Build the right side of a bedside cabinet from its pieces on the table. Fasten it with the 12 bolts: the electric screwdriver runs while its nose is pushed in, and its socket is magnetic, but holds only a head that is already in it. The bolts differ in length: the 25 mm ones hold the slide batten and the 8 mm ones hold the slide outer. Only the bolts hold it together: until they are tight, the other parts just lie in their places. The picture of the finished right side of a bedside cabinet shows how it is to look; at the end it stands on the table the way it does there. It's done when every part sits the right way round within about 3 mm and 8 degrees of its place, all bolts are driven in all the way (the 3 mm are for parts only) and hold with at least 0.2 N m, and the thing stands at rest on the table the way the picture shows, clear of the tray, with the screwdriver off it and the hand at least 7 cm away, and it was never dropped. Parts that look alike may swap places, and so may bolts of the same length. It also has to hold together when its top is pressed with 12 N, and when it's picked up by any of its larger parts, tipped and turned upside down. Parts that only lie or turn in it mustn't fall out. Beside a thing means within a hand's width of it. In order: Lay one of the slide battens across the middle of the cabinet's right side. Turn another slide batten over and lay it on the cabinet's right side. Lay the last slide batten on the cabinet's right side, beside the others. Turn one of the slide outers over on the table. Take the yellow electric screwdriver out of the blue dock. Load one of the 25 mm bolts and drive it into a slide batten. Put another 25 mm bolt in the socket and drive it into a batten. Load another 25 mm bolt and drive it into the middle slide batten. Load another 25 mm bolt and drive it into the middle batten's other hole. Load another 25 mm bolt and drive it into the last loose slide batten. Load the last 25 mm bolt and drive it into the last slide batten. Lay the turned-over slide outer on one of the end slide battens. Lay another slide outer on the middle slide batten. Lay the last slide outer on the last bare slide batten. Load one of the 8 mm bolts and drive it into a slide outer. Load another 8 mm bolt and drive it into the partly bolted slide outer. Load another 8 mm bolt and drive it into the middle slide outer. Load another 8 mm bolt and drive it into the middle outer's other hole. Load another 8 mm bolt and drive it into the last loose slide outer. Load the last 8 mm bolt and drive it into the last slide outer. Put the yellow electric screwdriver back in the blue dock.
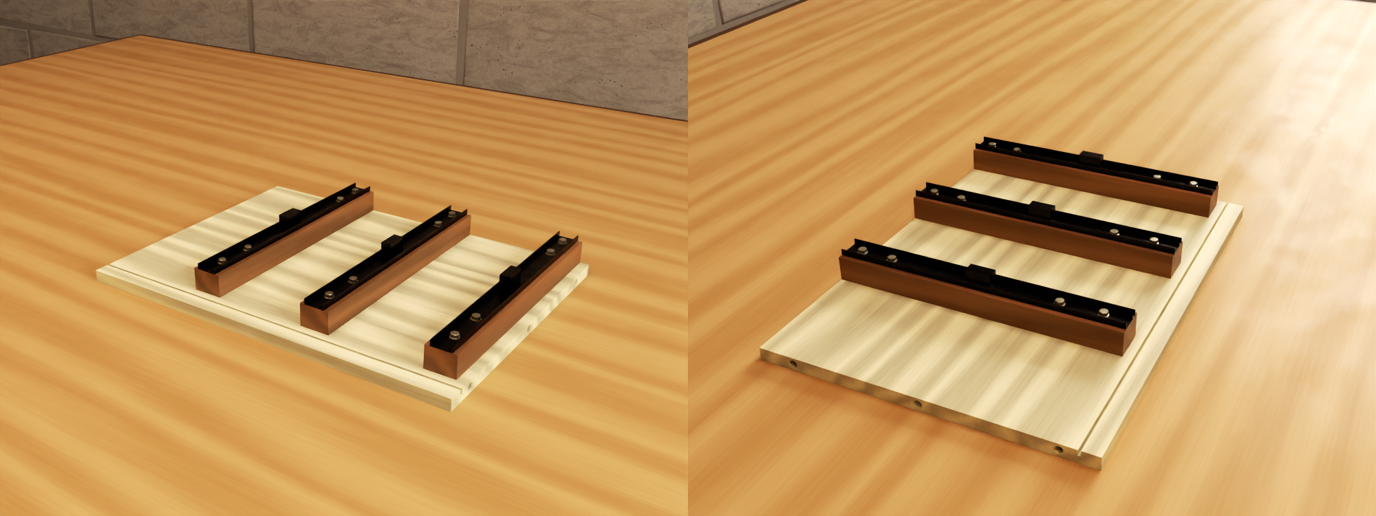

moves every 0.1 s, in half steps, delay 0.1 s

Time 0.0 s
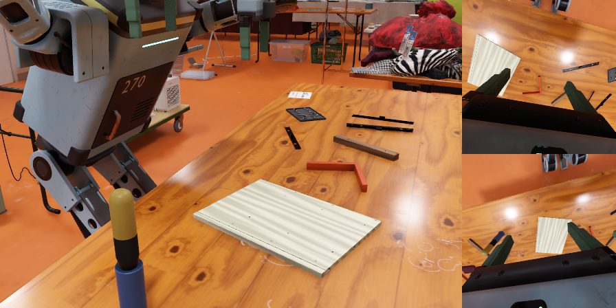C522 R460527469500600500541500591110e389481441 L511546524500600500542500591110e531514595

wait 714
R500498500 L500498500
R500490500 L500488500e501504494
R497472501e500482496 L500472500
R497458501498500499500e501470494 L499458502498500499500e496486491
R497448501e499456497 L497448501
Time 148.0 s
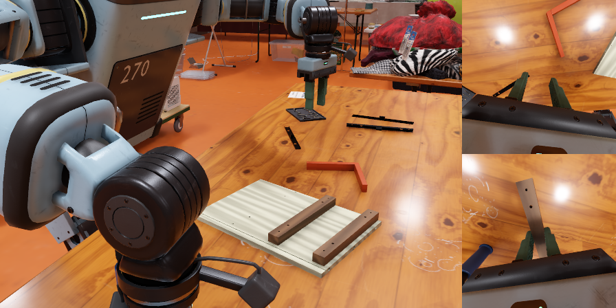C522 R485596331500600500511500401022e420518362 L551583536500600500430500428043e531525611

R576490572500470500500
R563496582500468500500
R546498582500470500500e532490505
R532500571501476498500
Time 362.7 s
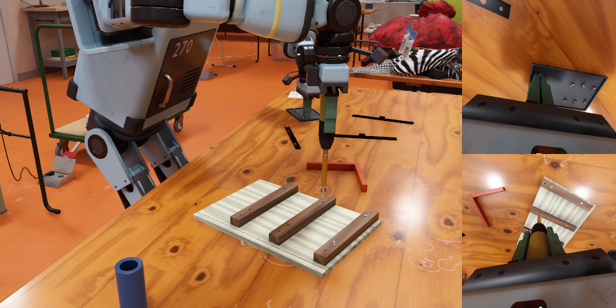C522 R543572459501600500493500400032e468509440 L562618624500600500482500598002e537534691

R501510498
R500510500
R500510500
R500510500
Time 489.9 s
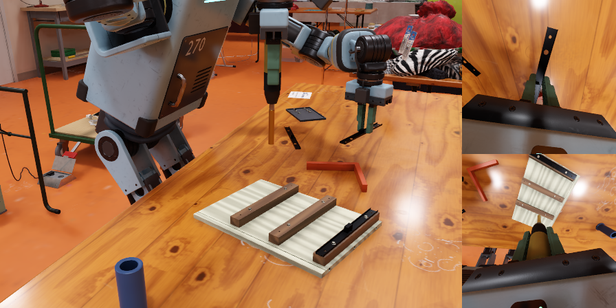C522 R515548457500600500490500401032e447503424 L585601535500600500574500432014e565556609

L498500499500498500500
hold
hold
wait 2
B500498500
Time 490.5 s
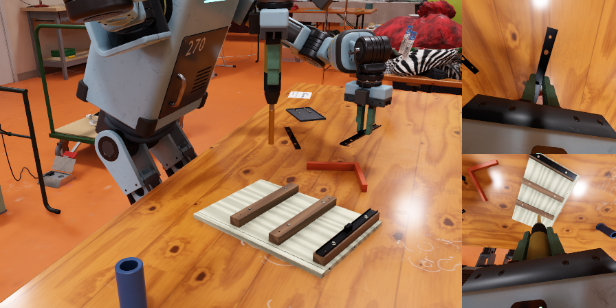C522 R515548457500600500490500401032e447503424 L585601535500600500574500433014e564556609

B499494500
B499490500
B499487500
B498485500
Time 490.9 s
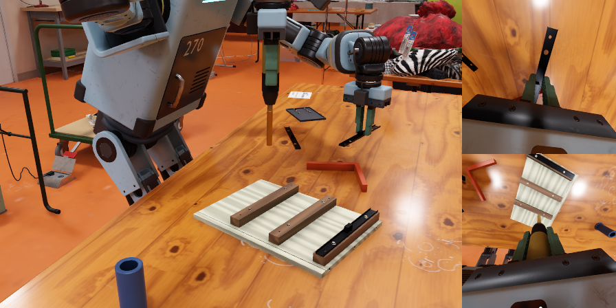C522 R514548455500600500490500401032e445503422 L583601532500600500574500433014e563556607

B498482500
B498479500
B498476500
B497473500
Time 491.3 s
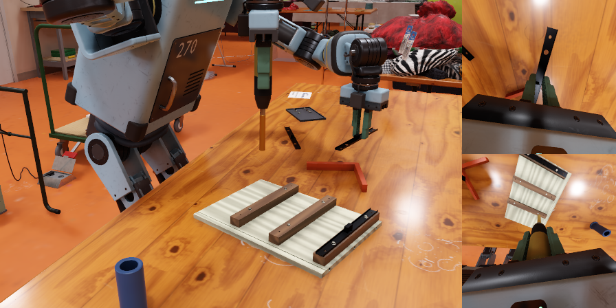C522 R510548448500600500490500401032e442503415 L579601525500600500574500433014e559556600

B497470500
B496468500
B496467500
B496466500
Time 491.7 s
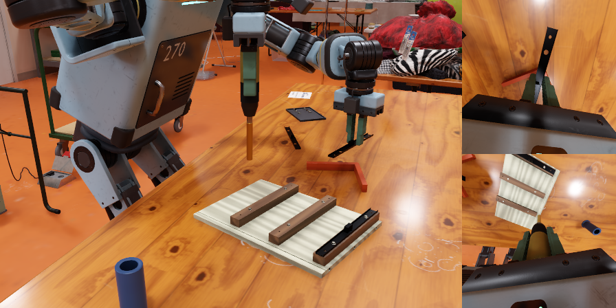C522 R502548434500600500490500401032e433503401 L571601512500600500574500433014e551556586

L500500500 B497464500
B496463500
B496462500
B496461500
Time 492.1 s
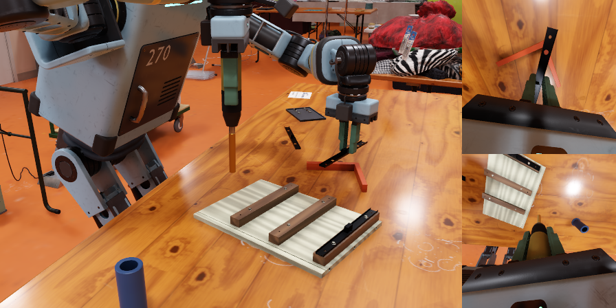C522 R494548420500600500490500401032e425503387 L563601498500600500574500433014e543556572

B496461500
B496461500
B496461500
B496462500
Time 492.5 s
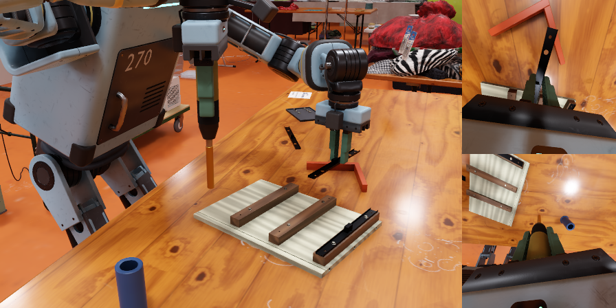C522 R486548407500600500490500401032e418503376 L556601485500600500574500433014e536556561

B496463500
B496464500
B496465500
B496467500
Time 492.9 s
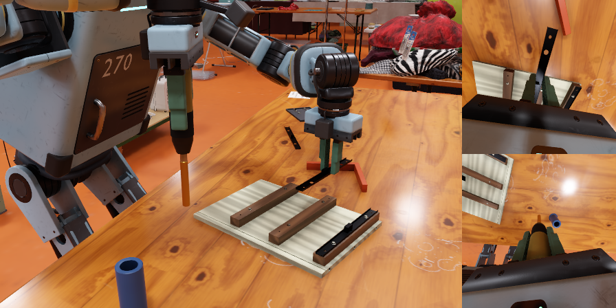C522 R478548393500600500490500401032e410503362 L548601471500600500574500433014e528556547

B497469500
B497471500
B497473500
B497476500
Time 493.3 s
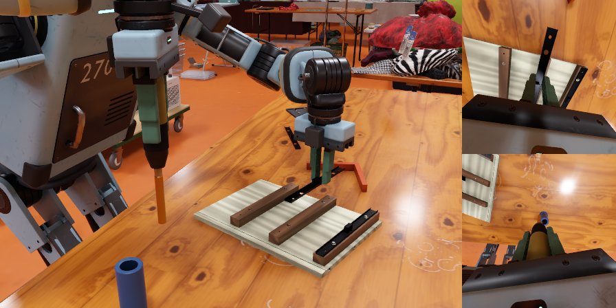C522 R470548380500600500490500401032e402503347 L540601458500600500574500433014e519556532

B498479500
B498482500
B498484500
B499487500
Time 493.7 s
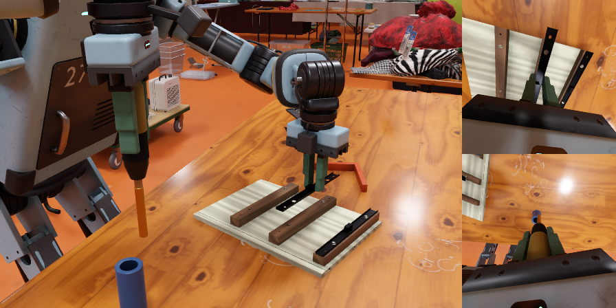C522 R466548373500600500490500401032e397503340 L536601451500600500574500433014e515556525

B499491500
B499495500
hold
hold
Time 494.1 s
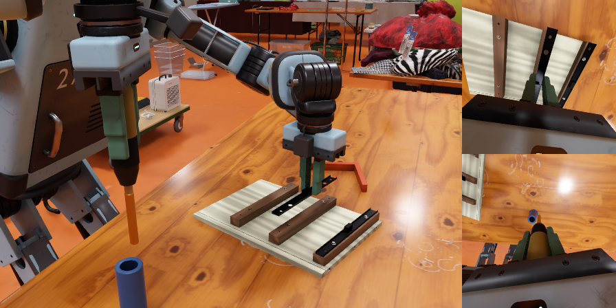C522 R465548371500600500490500401032e396503338 L534601449500600500574500433014e514556523

hold
hold
hold
hold
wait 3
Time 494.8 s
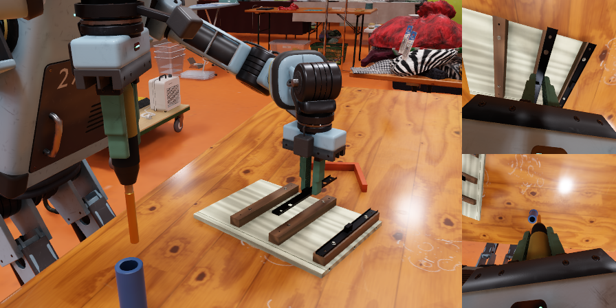C522 R465548371500600500490500401032e396503338 L534601449500600500574500433014e514556523

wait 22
L500502500
L497512501
L497524501499502502500
L499530502
L499528502
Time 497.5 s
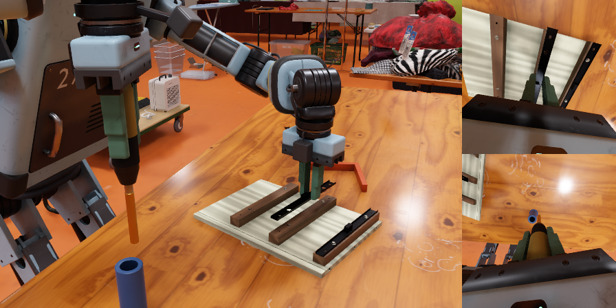C522 R465548371500600500490500401032e396503338 L534605449499600500574500432014e513557523

L499522502
L500514500
hold
hold
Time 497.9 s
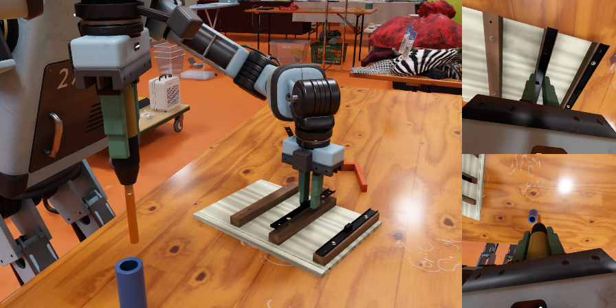C522 R465548371500600500490500401032e396503338 L534609449499600500574500432014e512559523

hold
L500500500
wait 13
L500504500
L498512499
L498514499
L501510498
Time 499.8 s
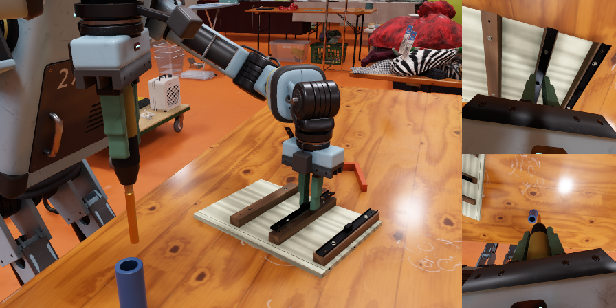C522 R465548371500600500490500401032e396503338 L534610449499600500574500432014e512559523

L501508498
L500508500
L502504501
L504504500
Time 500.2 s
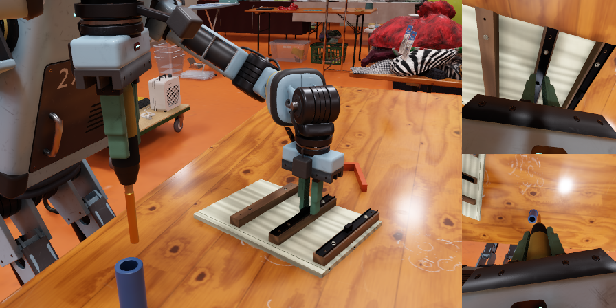C522 R465548371500600500490500401032e396503338 L534612449500600500574500432014e512560523

L502504501
L497506505
hold
L501504498
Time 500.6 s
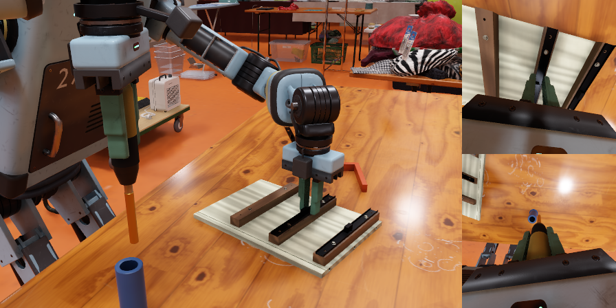C522 R465548371500600500490500401032e396503338 L534612449500600500574500432014e512560523

hold
L496502502
hold
L501502498
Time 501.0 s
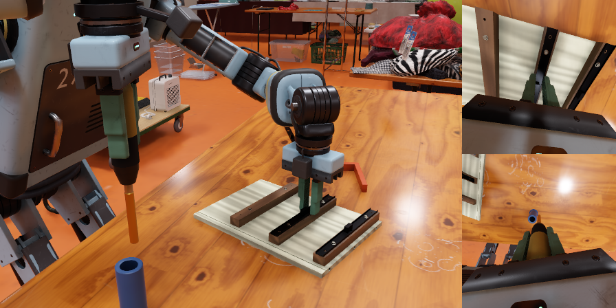C522 R465548371500600500490500401032e396503338 L534612449500600500574500432014e511560523

L499502497
L496502500
hold
L501504498
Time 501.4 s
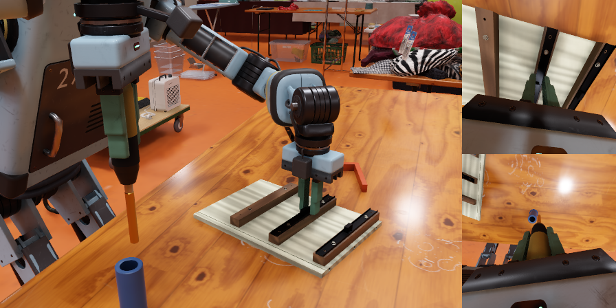C522 R465548371500600500490500401032e396503338 L534612449500600500574500432014e511560523

L502504497
hold
hold
hold
hold
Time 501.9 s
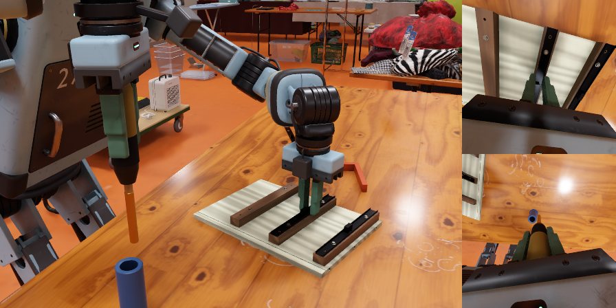C522 R465548371500600500490500401032e396503338 L534612449499600500574500432014e511560523

hold
hold
hold
L501504498500500500521
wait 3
